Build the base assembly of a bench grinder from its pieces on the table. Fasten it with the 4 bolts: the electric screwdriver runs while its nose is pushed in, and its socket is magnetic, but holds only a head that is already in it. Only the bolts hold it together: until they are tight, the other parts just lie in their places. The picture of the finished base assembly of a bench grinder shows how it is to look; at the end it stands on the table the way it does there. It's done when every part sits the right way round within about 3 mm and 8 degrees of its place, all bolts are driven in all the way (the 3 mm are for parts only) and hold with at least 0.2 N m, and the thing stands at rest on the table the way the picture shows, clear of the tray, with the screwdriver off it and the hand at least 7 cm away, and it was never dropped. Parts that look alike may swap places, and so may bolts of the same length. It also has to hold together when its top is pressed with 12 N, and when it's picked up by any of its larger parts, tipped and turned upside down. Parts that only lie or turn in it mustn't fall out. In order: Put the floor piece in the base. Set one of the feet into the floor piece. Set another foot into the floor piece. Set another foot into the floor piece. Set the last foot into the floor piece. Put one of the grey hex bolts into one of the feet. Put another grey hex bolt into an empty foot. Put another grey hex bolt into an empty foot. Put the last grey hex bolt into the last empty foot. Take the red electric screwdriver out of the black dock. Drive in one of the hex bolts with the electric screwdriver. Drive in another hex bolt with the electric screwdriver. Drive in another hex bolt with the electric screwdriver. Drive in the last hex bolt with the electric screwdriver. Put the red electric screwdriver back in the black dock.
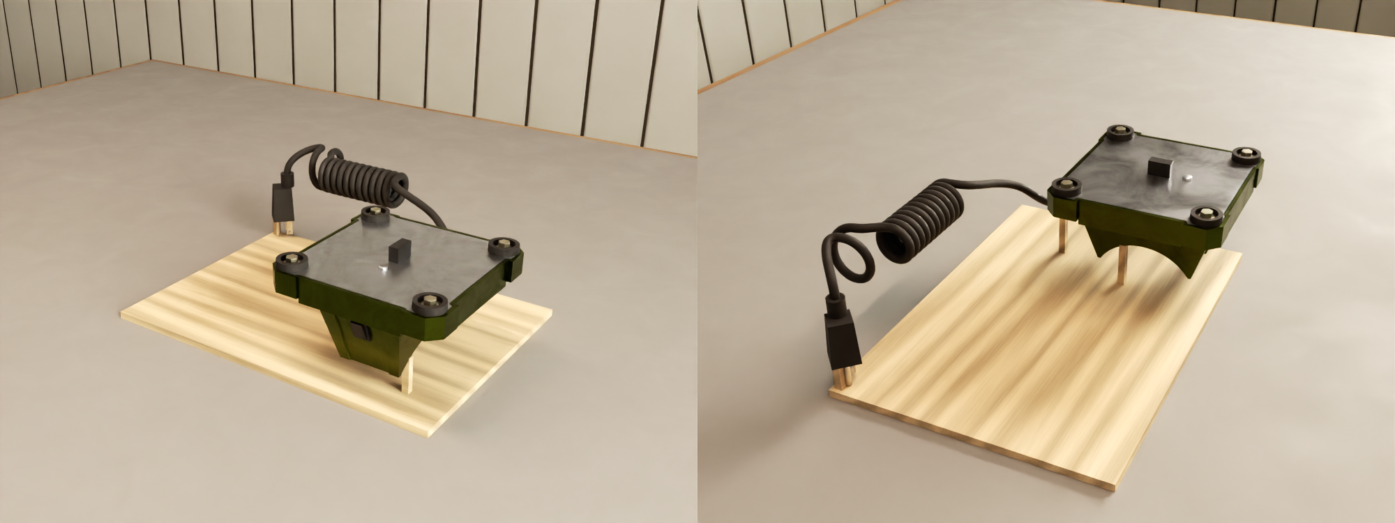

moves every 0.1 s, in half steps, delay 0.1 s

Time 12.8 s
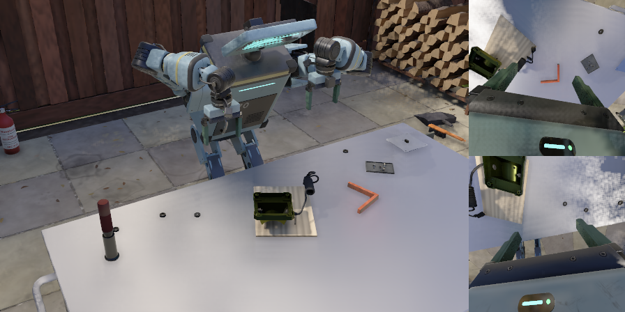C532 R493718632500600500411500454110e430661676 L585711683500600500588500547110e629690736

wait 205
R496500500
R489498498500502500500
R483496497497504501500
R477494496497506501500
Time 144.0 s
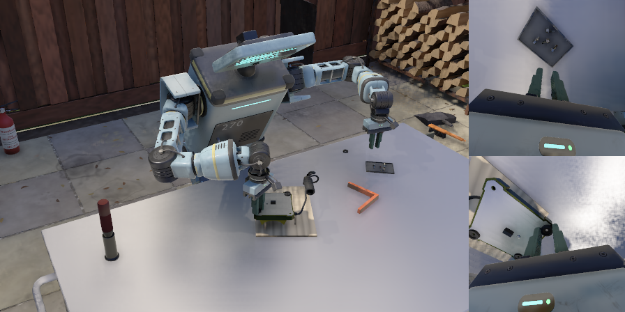C532 R522768599500600500439500421022e447726607 L650776716499600500405499469018e636718791

hold
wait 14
R500502500
R502506501503500499500e498496499
R502510501
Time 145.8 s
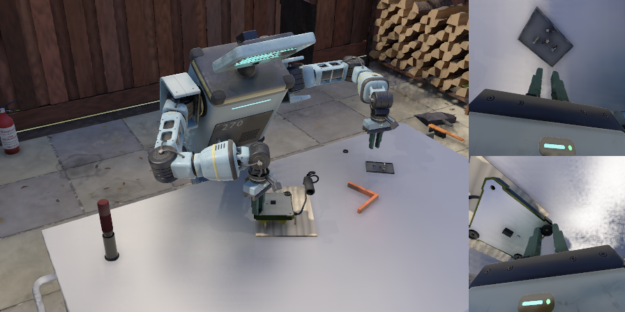C532 R522769599500600500439500421022e446726607 L650776716499600500405499469018e636718791

R500508500
R500506500
hold
R500502500
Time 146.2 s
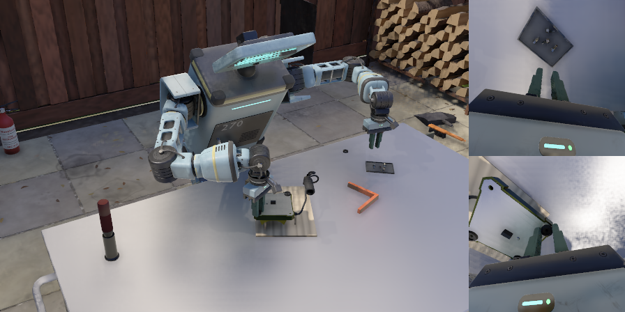C532 R522771599500600501439501421022e446726607 L650776716499600500405499469018e636718791

R500502500
R500502500500500500515
R500500500500500500510
hold
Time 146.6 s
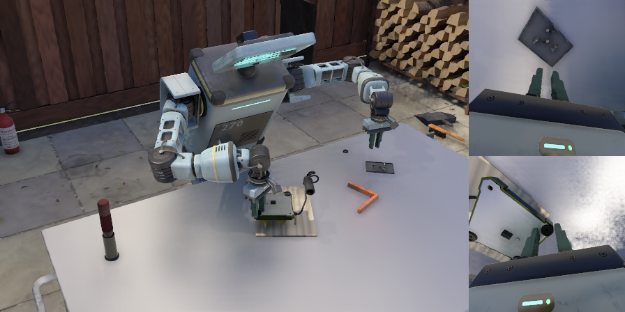C532 R522771599500600501439501421037e446726607 L650776716499600500405499469018e636718791

hold
hold
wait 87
R497492498 L494502506500500500504
R488476497 L483506518
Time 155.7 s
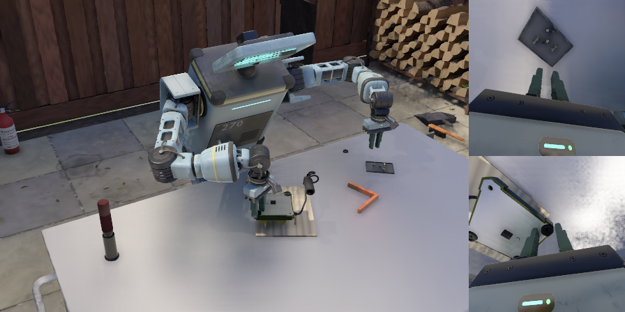C532 R522770599500600501439501421032e446726607 L649776716499600500405499469022e635719792

R466462494500500500505 L469512533
R437458488 L458518547498500499500
R416464485 L449522558498500499507e451532559
R404470485e413482518 L444522562
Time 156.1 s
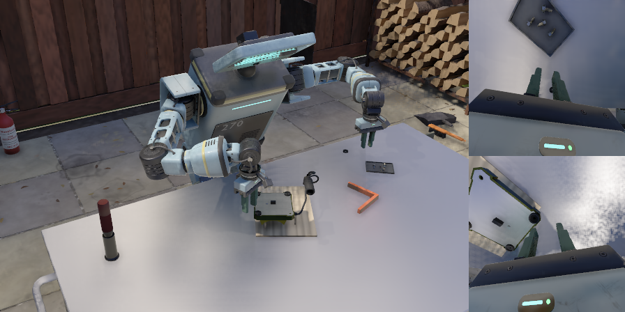C532 R512763597500600501439501421037e440723608 L642779724500600500405500469028e630721798

R401474483 L445522561500500500505e440526557
R405470480e417478530 L453524551
R404476482502500501503 L461526542e451516539
R405472480 L470524531
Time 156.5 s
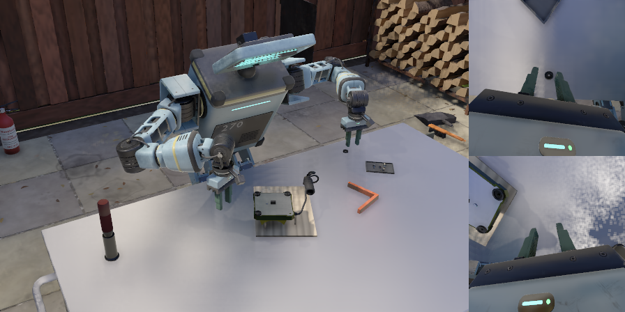C532 R491756593501600501439501421037e421720613 L631784736500600499405500469034e618726811

R403476484500500500505e429482541 L479526523
R403470484 L488526512e486504508
R401472483499500502508 L495522504
R400476480 L499512502
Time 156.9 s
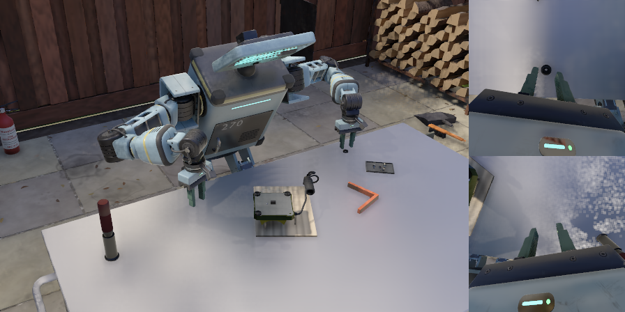C532 R470751589501600501439501420037e404716622 L627790740500600500405500469034e611727815

R400470476500502500503
R403474479
R405474480
R402474481
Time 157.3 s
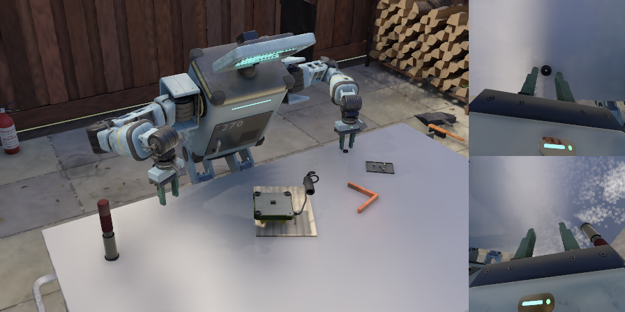C532 R448745584501600501439501421047e393713631 L627791740500600499405500469034e611728816

R399474482499500502504
R397476481
R400476480
R405474480
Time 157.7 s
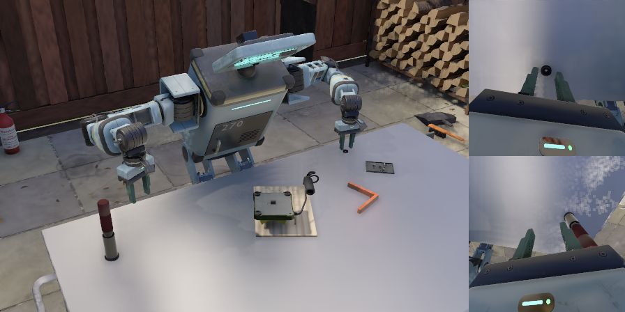C532 R426739580501600500439501421051e386711639 L627791740500600499405500469034e611728816

R409472481499500502504
R412474483
R428480485
R451486489
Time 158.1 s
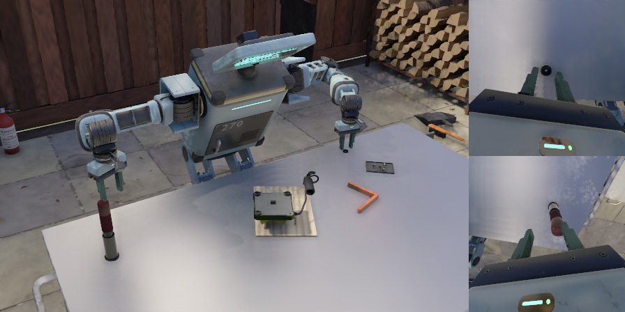C532 R406733576501600500439501421055e384710643 L627791740500600499405500469034e611728816

R468492495
R483496497
R494498499500500500504
hold
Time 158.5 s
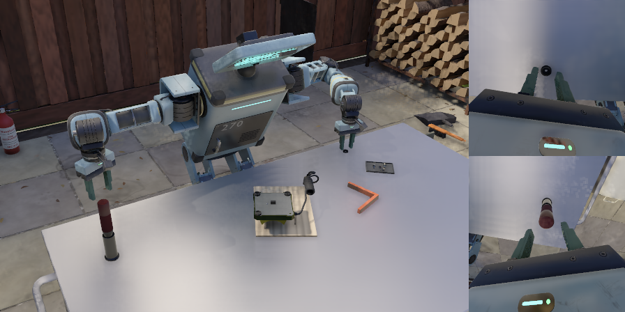C532 R400732575501600500439501421059e384710643 L627791740500600500405500469034e611728816

R500500500500500500497
hold
hold
hold
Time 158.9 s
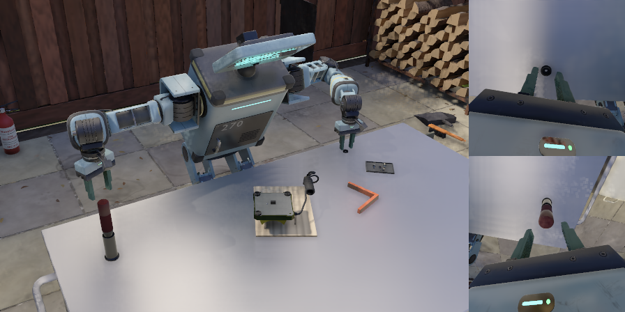C532 R400732575501600500439501421056e384710643 L627791740500600500405500469034e611728816

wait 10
L499504502
L501514503
L501518503
L502516501
L501510498
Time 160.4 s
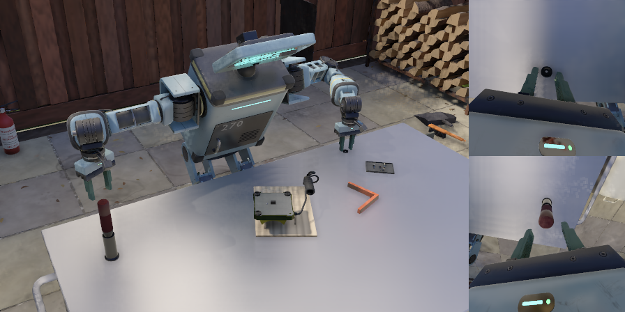C532 R400732575501600500439501421056e384710643 L627793741500600500405500469034e611728816

L501506498
L500504500
L500504500
hold
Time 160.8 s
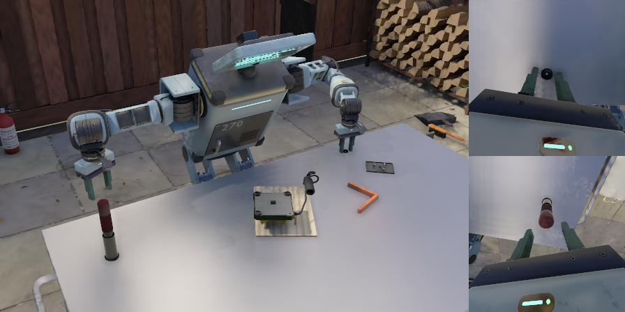C532 R400732575501600500439501421056e384710643 L627795741500600500405500469034e612728815

hold
L500500500501500498466
hold
hold
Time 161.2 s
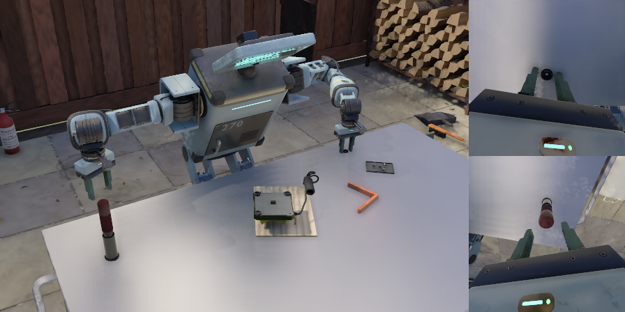C532 R400732575501600500439501421056e384710643 L627795740500600500405500469034e612727815

hold
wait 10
L501498498
L498482492
L495464481
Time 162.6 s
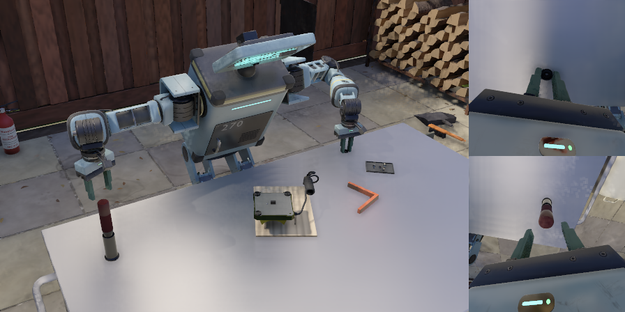C532 R400732575501600500439501421056e384710643 L627793740500600500405500469022e613727815

L486456457500510500500
L479454434500520500500e566490444
Re499494502 L476458418502524501500
R501500498 L476462411501524503500e586468407
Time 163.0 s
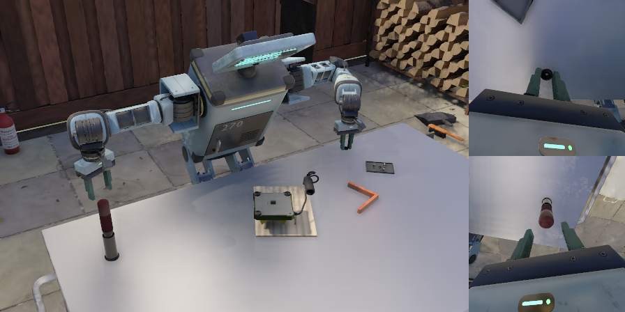C532 R400732575501600500439501421056e384710643 L624785729501600500402501479022e621726808

L474464410499524502500
L472464411498522499500
L473462409498522499500
L474464410499524502500
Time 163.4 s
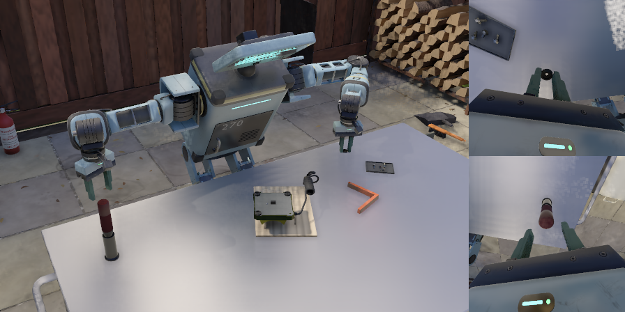C532 R400732575501600500439501421056e384709643 L618777709501600500400501496022e639716786

L473466409499524502500
L472468411499524502500
L468470409500524500500
L465472410500524500500
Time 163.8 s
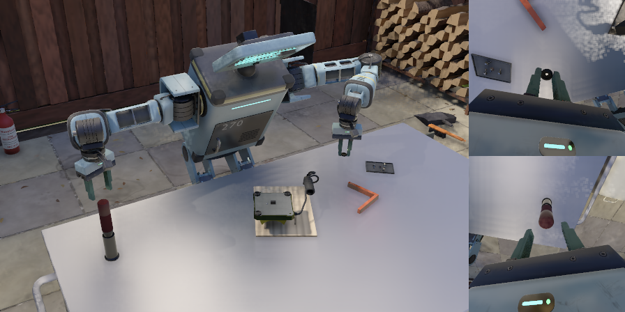C532 R400732575501600500439501421056e384709643 L612769689500600500401500515022e646704760

L460474411500524500500
L457476412497524501500e484464397
L457476412497526501500
L455478415500526500500
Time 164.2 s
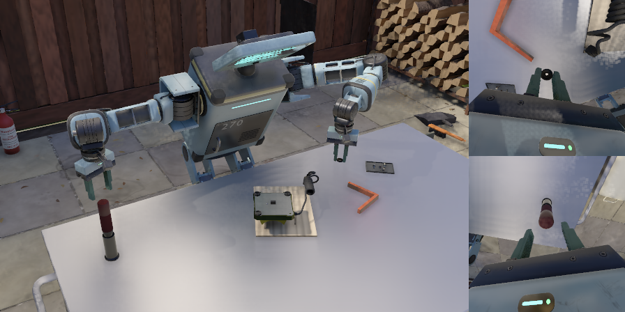C532 R400732575501600500439500421056e383709643 L603763669500600500406500533022e645695736

L451484418500524500500
L450486416497524501500e461484414
L447490417497524501500
L443494420500524500500
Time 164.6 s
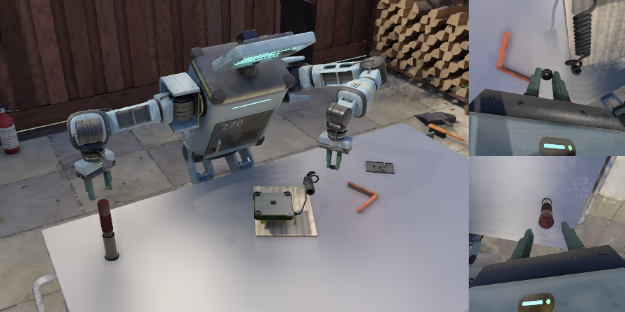C532 R400732575500600500439501421056e383709643 L593760651500600500414500550022e638691715

L440498420500524500500
L439502422498522499500
L439504422497522501500e439504426
L439504422497524501500
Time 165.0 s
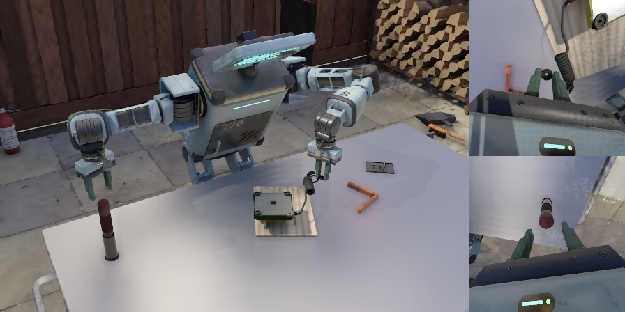C532 R400732575501600500439501421056e384710643 L580760633500600500424500565022e626692696

L436504424498524499500
L433506430500522500500
L431506429500524500500
L435508426498524499500
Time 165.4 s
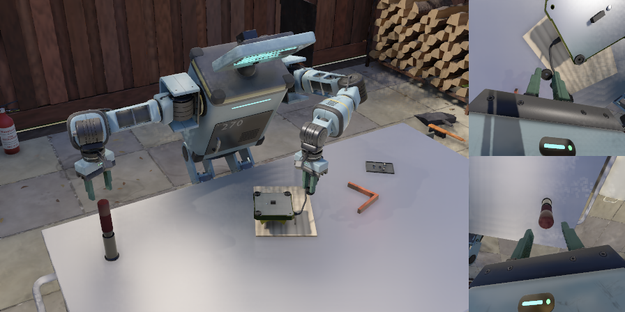C532 R400732575501600500439501421056e384709643 L565761617500600500437500577022e611694681

L440508432498524499500
L449510442497524501500
L460514453497516501500
L469518465498508499500
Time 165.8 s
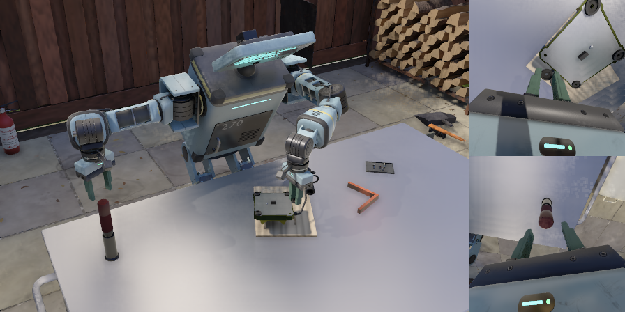C532 R400732575501600500439501421056e384709643 L552763601499600500452500588022e589701669

L483520478
L493520489
L500514496
L500508500
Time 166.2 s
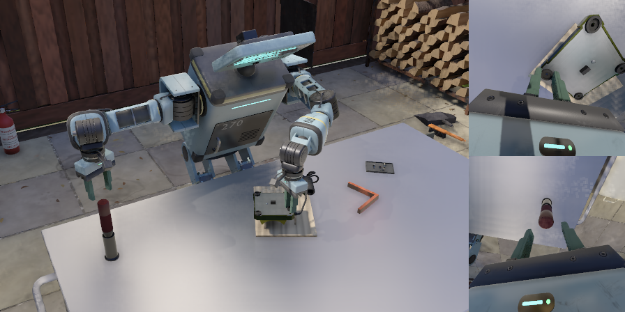C532 R400732575501600500439501421056e384709643 L549767598500600499453501588022e584704668

L500506500
hold
L500502500
hold
